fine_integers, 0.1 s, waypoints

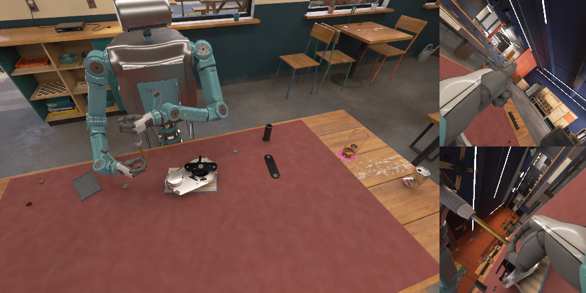R 438 -114 153, -19 97 15, 98 18 5, 0, tips 18 41 105, 19 54 107, 7 45 63. L 421 -180 367, -20 -98 7, -98 20 -4, 0, tips 65 -95 79, 22 -38 72, 5 -36 70. Base. Camera 1103 17 850, -67 21 -71, 29 96 1
43841,-11437,15341,-9419,-12010,-11665,0,1836,4130,10537,1931,5411,10687,665,4484,6290,42091,-18047,36729,9968,-12665,11147,0,6544,-9508,7925,2158,-3800,7248,519,-3628,6966,0,0,0

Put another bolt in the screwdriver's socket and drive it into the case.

43769,-11375,15494,-9407,-12011,-11673,0,1805,4478,10374,2000,4999,10446,662,4365,6378,42069,-18052,36733,9999,-12705,11126,0,6388,-9597,7926,2187,-3952,6713,468,-3928,6414,-5,30,3
